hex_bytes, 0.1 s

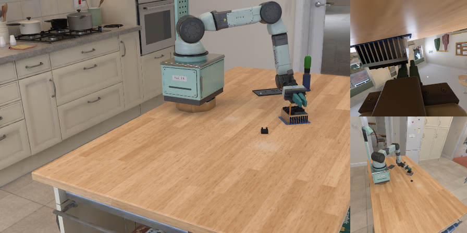R 522 570 1687, 11 20 -97, 99 0 11, 10. Camera 642, -1 34 94, 100 4 0

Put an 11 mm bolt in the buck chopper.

7AF7F477081A89680AE37
